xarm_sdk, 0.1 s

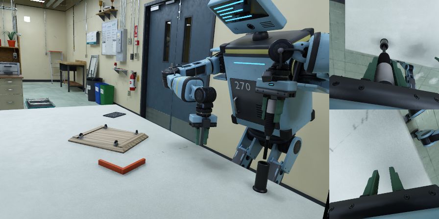R 397 -5 76, -1 0 -100, -94 34 1, 26. L 387 298 258, -1 0 -100, 0 -100 0, 31. Base. Camera 1096 736 419, -54 -81 -20, -84 54 6
right.set_servo_cartesian([397.0, -4.8, 76.3, 179.5, -0.3, -109.8])
right.set_gripper_position(202)
left.set_servo_cartesian([387.1, 297.6, 258.2, -179.9, 0.4, 0.1])
left.set_gripper_position(242)
base.move(0.0, 0.0, 0.0)

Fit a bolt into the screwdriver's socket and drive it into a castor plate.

right.set_servo_cartesian([396.9, -4.9, 76.3, 179.5, -0.4, -109.8])
left.set_servo_cartesian([387.1, 297.6, 274.2, -179.9, 0.3, 0.1])
left.set_gripper_position(3)
base.move(-0.2, -0.1, 0.0)
